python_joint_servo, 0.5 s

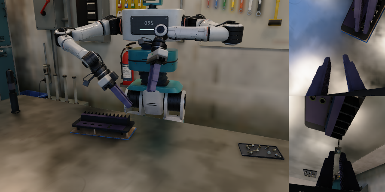R joints 78 37 -98 92 -66 50 120, 448 -17 127, -11 63 -77, -98 -18 -1, 12. L joints 84 36 -89 125 -120 86 32, 447 87 207, 42 -8 -90, -77 -56 -31, 28. Torso joints 398. Base. Camera 1460 332 495, -92 -25 -29, -26 97 0
right.servo_j([1.361, 0.645, -1.708, 1.609, -1.152, 0.871, 2.096])
right.gripper.move(0.012)
left.servo_j([1.470, 0.627, -1.545, 2.178, -2.092, 1.500, 0.564])
left.gripper.move(0.028)
torso.move(0.398)
base.move(0.000, 0.000, 0.000)

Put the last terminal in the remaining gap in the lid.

right.servo_j([1.487, 0.651, -1.786, 1.725, -1.395, 1.019, 1.792])
right.gripper.move(0.000)
